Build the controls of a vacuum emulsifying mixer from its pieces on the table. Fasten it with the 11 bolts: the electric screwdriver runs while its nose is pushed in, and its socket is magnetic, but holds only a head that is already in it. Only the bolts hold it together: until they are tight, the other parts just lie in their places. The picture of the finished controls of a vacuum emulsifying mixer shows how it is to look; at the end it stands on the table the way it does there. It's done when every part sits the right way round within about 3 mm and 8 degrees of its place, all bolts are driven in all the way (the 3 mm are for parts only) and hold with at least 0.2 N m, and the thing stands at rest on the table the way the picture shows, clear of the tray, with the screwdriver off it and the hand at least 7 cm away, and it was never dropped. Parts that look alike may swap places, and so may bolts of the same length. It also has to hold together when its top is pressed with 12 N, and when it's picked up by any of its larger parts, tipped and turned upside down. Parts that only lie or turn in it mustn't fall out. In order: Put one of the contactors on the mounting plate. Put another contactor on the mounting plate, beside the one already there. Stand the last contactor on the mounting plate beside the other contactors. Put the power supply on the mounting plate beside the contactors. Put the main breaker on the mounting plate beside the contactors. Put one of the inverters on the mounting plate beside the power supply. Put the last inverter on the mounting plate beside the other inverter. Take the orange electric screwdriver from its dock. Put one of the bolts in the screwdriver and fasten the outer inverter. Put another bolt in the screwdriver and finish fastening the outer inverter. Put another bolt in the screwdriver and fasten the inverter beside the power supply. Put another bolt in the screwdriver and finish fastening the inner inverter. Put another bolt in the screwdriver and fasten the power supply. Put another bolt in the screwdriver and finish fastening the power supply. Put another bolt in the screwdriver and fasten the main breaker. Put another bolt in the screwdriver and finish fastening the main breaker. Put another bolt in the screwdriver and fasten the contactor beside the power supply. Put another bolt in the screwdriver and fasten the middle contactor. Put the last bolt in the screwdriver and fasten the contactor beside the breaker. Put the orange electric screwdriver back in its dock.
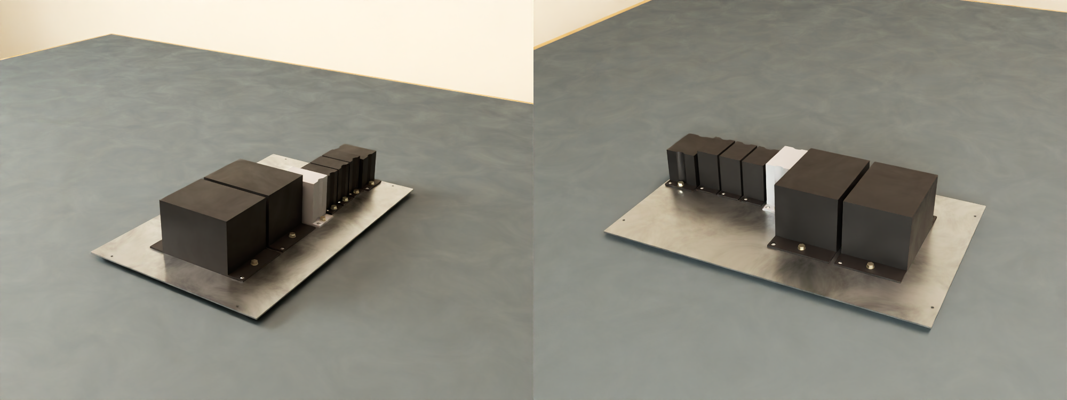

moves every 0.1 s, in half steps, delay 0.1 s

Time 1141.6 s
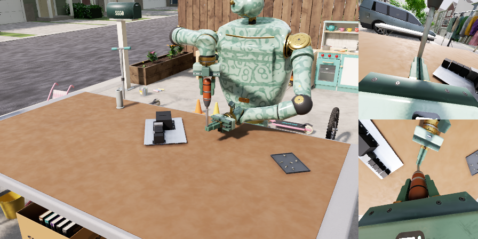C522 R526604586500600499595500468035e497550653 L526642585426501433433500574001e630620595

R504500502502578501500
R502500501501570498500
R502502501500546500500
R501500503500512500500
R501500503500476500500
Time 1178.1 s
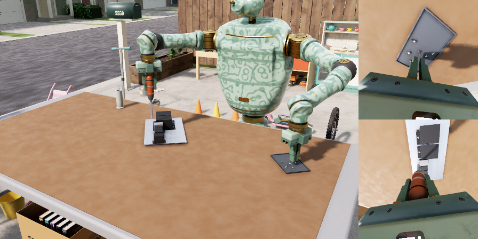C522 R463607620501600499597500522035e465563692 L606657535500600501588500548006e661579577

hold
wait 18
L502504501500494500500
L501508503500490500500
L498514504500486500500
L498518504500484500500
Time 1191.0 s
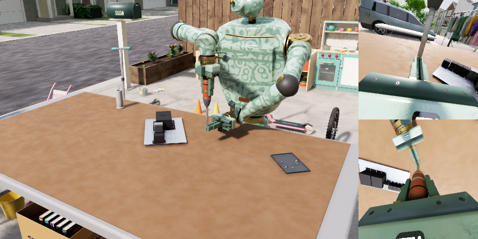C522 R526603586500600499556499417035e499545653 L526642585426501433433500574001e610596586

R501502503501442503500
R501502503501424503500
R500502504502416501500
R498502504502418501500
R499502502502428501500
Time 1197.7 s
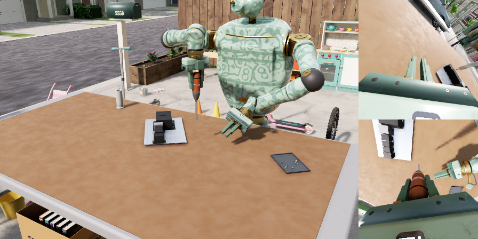C522 R513599595500600499591500541035e486555660 L545647576432539437428449547012e631588577

R429516553500512500500 L562516454571466505500e571452490
R429516553500512500500 L564516453569462504500
R429516553500512500500 L563514455566458500500
R429516553502512501500 L565516456565454498500
R430514551502512501500 L563514455562450496500
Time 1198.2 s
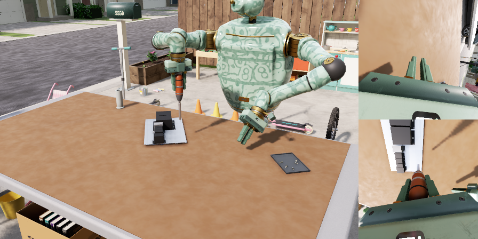C522 R494604609501600498595500531035e473559676 L562651565449572452425436483012e649577574

R435514549500510500500 L563514455559448492500e519456498
R442514543500508500500 L565514456556444489500
R452516535500508500500 L568512455553442485500
R468520525500506500500 L568510455548440483500
R481530517 L570510456543438478500
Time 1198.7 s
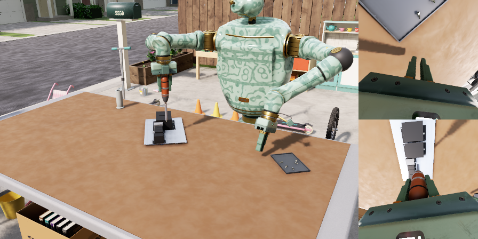C522 R479609619501600498597500523035e466563690 L578655552473593476447465423012e655567574

R490540511502502501500 L566512458540440477500
R496544505 L557510463533446476500
R503540504 L546506473524458478500e479514497
R503526504 L530502483514472484500
R503512504 L520500492509484491500
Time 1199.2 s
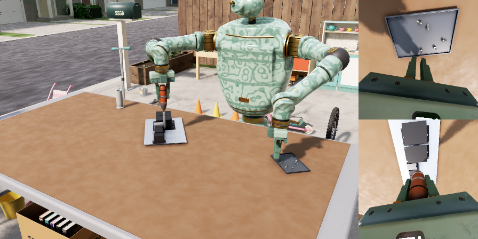C522 R477620621500600499598500522035e465569693 L592657543497600498486497401012e651566574

R502502501 L508498497504492495500
hold
L502500501
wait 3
R501498503
hold
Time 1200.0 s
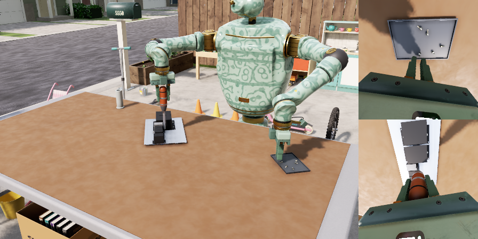C522 R477621621500600499598500522035e465570693 L594657542500600500491500400012e650567574

hold
hold
hold
hold
hold
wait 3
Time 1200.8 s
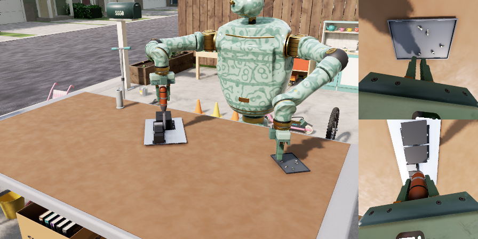C522 R477621621500600499598500522035e465570693 L594657542500600500491500400012e650567574

hold
hold
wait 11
R500496500
R496498500
R494500499
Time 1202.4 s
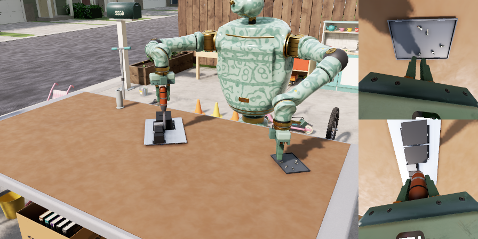C522 R477621621500600499598500522035e465570693 L594657542500600500491500400012e650567574

R496502500
R500502500
R502504501
R502504501
R504502502
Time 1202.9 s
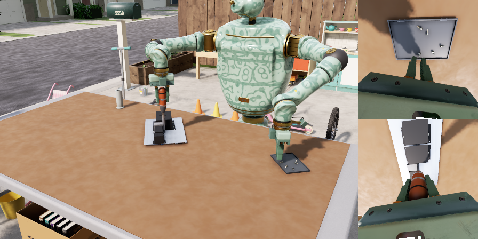C522 R476623621500600499598500522035e465571693 L594657542500600500491500400012e650567574

R504502502
R502500501
R500500500
R500500500
R500500500
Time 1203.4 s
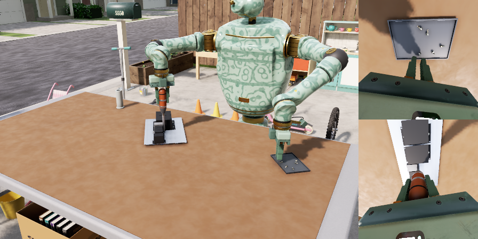C522 R476624621500600499598500522035e465572693 L594657542500600500491500400012e650567574

R499500502498500499500
hold
R500500504
R501500503
R502500501
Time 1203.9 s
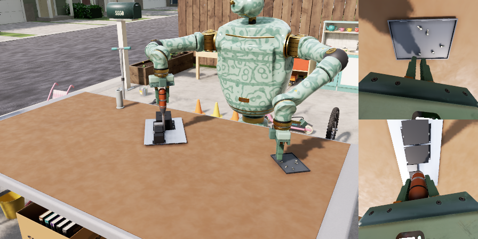C522 R476624621500600499598500522035e465572693 L594657542500600500491500400012e650567574

R503498499
hold
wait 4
R500502500
R502506501
R502510501
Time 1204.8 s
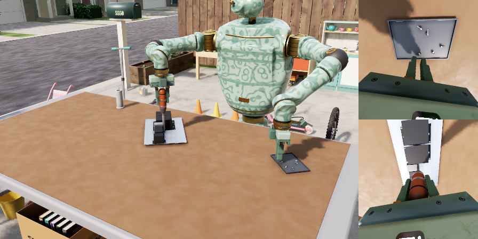C522 R476624621500600499598500522035e465572693 L594657542500600500491500400012e650567574

R502510501
R500510500
hold
hold
hold
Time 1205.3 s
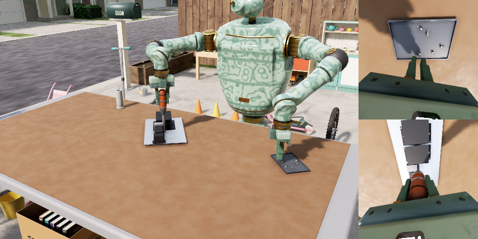C522 R477625621500600499598500522035e465572693 L594657542500600500491500400012e650567574

hold
R502508501
hold
hold
hold
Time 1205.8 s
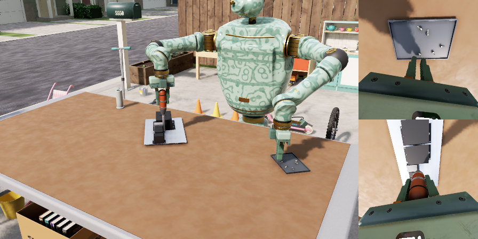C522 R477625621500600499598500522035e465572693 L594657542500600500491500400012e650568574

R500508500
hold
hold
R502508501
hold
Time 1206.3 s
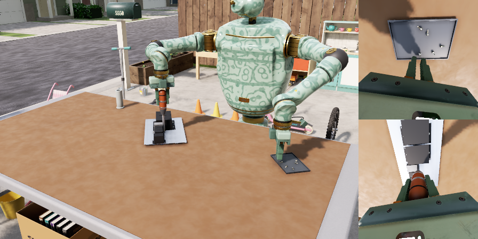C522 R476625621500600499598500522035e465573693 L594657542500600500491500400012e650567574

hold
R500508500
hold
R502510501
R502508501
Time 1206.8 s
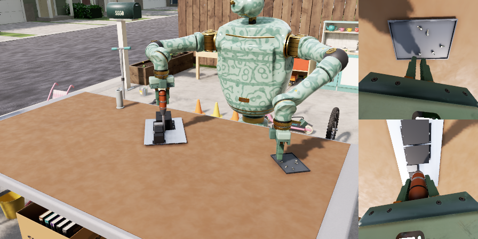C522 R476625621500600499598500522035e465573693 L594657542500600500491500400012e650567574

hold
R500508500
hold
R502510501
hold
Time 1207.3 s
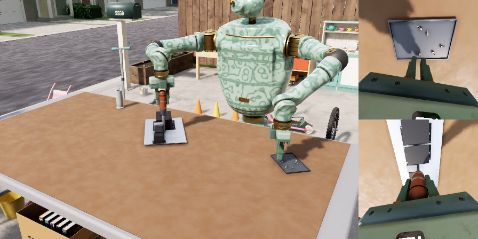C522 R476625621500600499598500522035e465573693 L594657542500600500491500400012e650567574

hold
R500508500
hold
hold
hold
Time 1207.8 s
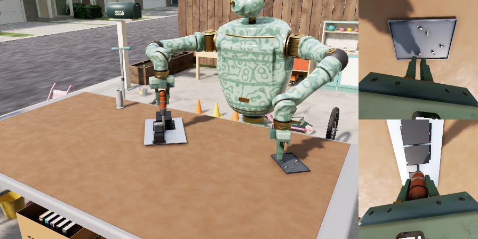C522 R476625621500600499598500522035e465573693 L594657542500600500491500400012e650567574

hold
hold
Re499494502
hold
hold
hold
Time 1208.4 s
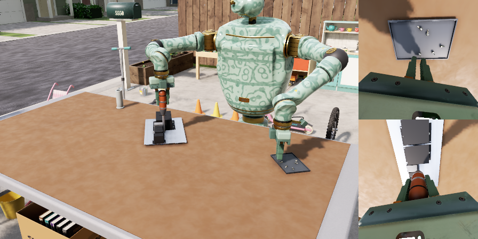C522 R477625621500600499598500522035e465572693 L594657542500600500491500400012e650567574

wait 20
L500500500500500500503
R502502501 L502500501500496500500
R500496500 L504504500500490500497
R499488502 L510508498500480500500
R502482501 L512510497500470500500
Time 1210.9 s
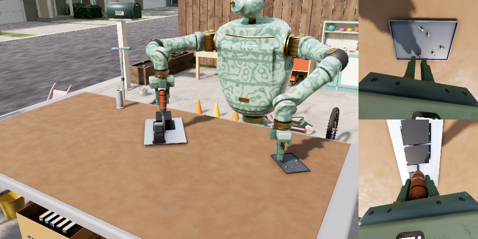C522 R476625621500600499598500522035e465571693 L595658542500600500496500400010e650567574

R504474502 L514510498500470500500
R506466501 L512510499500476500500
R504464500 L509512500500486500500
R503458499 L504514502
R500450500 L501510503
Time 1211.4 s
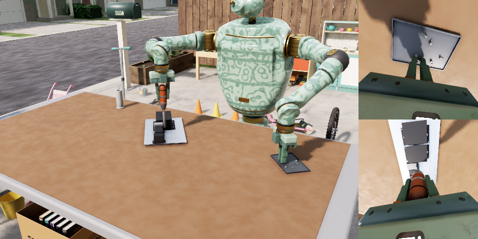C522 R477618621501600499598500522035e465568693 L597661542500600500516500401010e651569574

R502442501 L501504503500500500496
R501450503
R501464503
R501482503 L504498502
L507498503
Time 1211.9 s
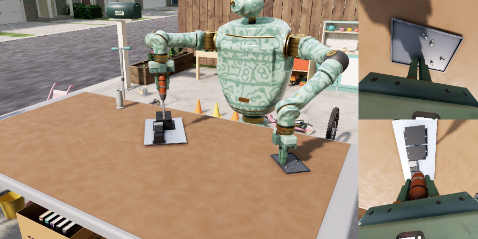C522 R477607621501600499598500522035e465561693 L597662542500600501516501401006e651569574

R502496501 L512500503
L512500503
L507498503
L504498502500500500504
hold
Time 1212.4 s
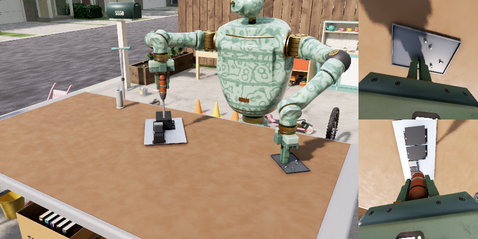C522 R477606621501600499598500522035e465561693 L599662542500600500516500401008e653569574

hold
L496500500
L489500499
L486498498
L486496498
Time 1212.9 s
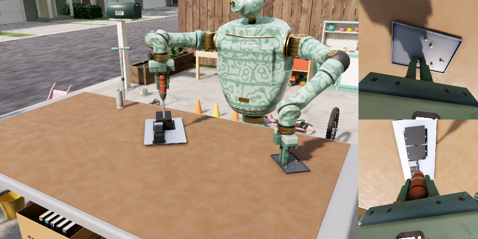C522 R477607621501600499598500522035e465561693 L598662542500600501516501401010e652569574

L489498499
L496502500
L499504502
hold
hold
L500502500500500500490
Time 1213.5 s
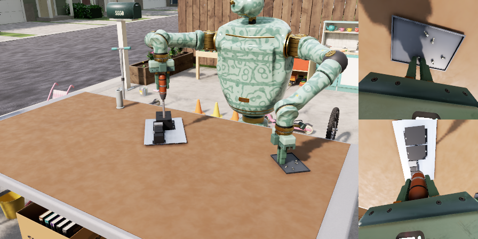C522 R477606621501600499598500522035e465561693 L596662542500600500516500401010e650570574

hold
hold
hold
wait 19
L501500503
L502494501
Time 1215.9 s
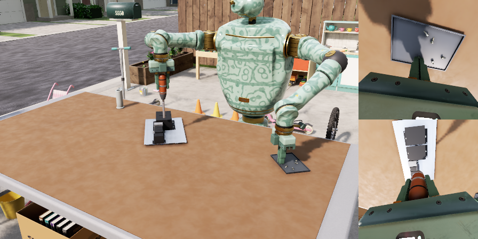C522 R477607621501600499598500522035e465561693 L596662542500600500516500401002e650570574

L502484501
L498474504497504501500
L492472507496510505500
L481478513491522509500
L466486520484534515500e516488503
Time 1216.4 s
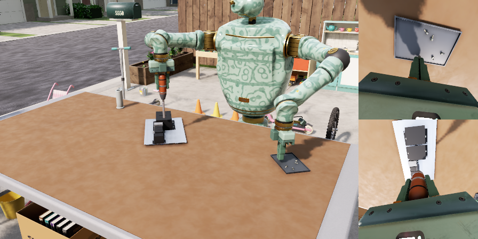C522 R477607621501600499598500522035e465561693 L595657542498600498512498401002e652567574

L454492527476546518500
L444492533468556520500
R503496499 L437490534462562520500
R509494495500498500500 L434488537458564518500
R519492489500494500500 L436486538456562514500
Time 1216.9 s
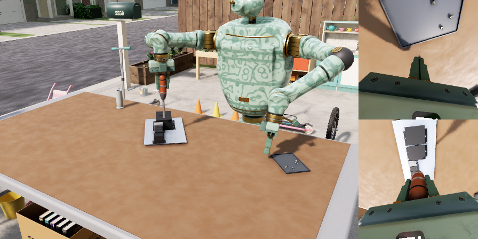C522 R478606621501600499598500522035e465561693 L581655550477595478468471410002e655567575

R526490482500492500500 L436486538453560511500
R537486473500488500500 L436486538449558509500
R549486468500486500500 L433486539446556507500
R557484463500484500500 L433486539441552503500
R562480458500482500500 L436484538438548500500
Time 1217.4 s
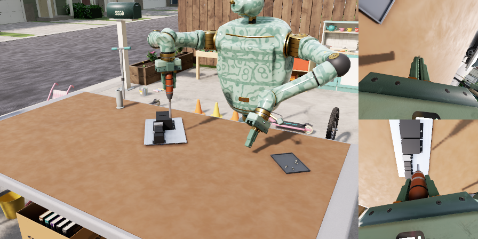C522 R487604614501600499595499531035e468559686 L564652560453578457434437458002e653572574

R563478455498480499500 L437484539436544499500e449532500
R564478453498480499500 L439484540435542498500
R564480453499480502500 L438484542432538494500
R564482453499480502500 L440482542430534493500
R563482455498480499500 L438482542429530491500
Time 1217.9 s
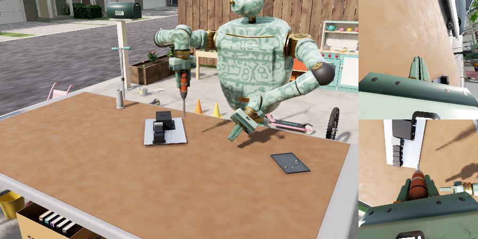C522 R503600602500600500588500548035e477556671 L548648570436550441427436525002e639581575

R563480455498480499500 L439484540427524490500e418536519
R561478456498482499500 L441482541426520489500
R560478458500482500500 L442480543426516487500
R556480462500484500500 L450482540433510488500
R549486468497486501500 L460486534443506490500
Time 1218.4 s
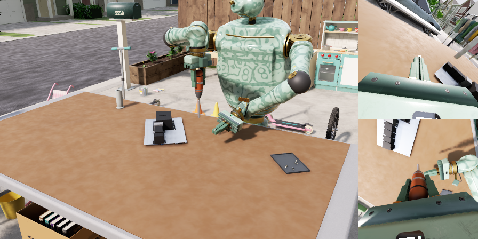C522 R519595590501600500578499562035e490553658 L532644580427515433432477569002e619591580

R535496477497490501500 L471492524460502492500
R526504483500492500500 L481494517474502494500
R515514492 L491496509487500498500e482500509
R508522497 L498498504496500500500
R502522501
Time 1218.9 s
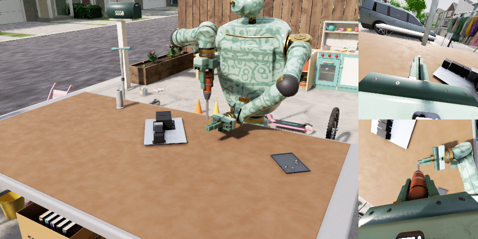C522 R526597585501600500574499568035e498554651 L526642585426500432432500574002e610596586

R499514502 L500498500
R502506501
hold
L502498501
R501496503
hold
